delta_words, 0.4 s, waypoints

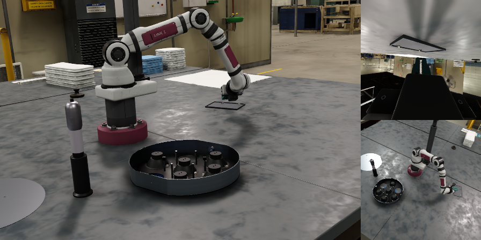R 173 386 1715, -14 43 89, -99 -2 -15, 5. Camera 435, -1 27 96, 100 5 0

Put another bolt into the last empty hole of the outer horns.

R left 11 up 21 near 142 tipnear 20 cw 14 tipleft 6 close 1
